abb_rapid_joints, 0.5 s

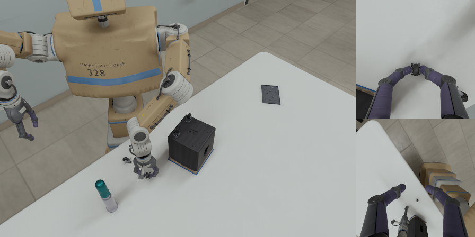R joints 144 35 -123 114 -74 38 -18, 350 -279 313, 0 0 -100, -100 0 0, 42, tips 0 -30 146, 0 29 146. L joints 92 -2 -126 72 -55 11 -112, 417 99 19, 0 0 -100, -15 -99 0, 14, tips 0 16 146, 0 -15 146. Torso joints 489. Base. Camera 979 184 1038, -65 6 -76, 12 99 -2
T_ROB_R: MoveAbsJ [143.6,35.2,-122.9,113.8,-74.1,37.6,-18.3], vmax, fine, tool0;
T_ROB_R: g_MoveTo 42.0;
T_ROB_R: Set_thumb [0.0,-29.7,145.9];
T_ROB_R: Set_index [0.0,28.9,146.4];
T_ROB_L: MoveAbsJ [92.0,-2.0,-125.7,72.0,-55.5,11.0,-111.6], vmax, fine, tool0;
T_ROB_L: g_MoveTo 14.3;
T_ROB_L: Set_thumb [0.0,16.1,145.5];
T_ROB_L: Set_index [0.0,-14.8,145.8];
Set_torso [488.6];
Set_base [0.0,0.0,0.0];

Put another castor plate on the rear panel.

T_ROB_R: g_MoveTo 42.6;
T_ROB_R: Set_thumb [0.0,-29.6,145.8];
T_ROB_R: Set_index [0.0,29.7,146.3];
T_ROB_L: MoveAbsJ [97.2,2.8,-120.7,79.7,-60.6,10.8,-101.4], vmax, fine, tool0;
T_ROB_L: g_MoveTo 0.0;
T_ROB_L: Set_thumb [0.0,1.1,139.2];
T_ROB_L: Set_index [0.0,7.2,135.8];
